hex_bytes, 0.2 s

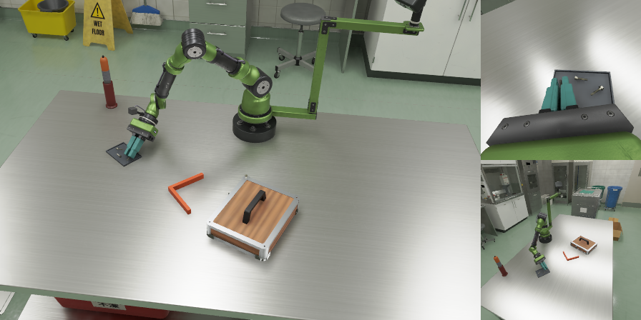R -364 1070 1304, -41 58 -70, -86 0 51, 8. Camera 1092, 2 64 77, 100 -3 0

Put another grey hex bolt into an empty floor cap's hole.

88A7C07C88177F178AFF3
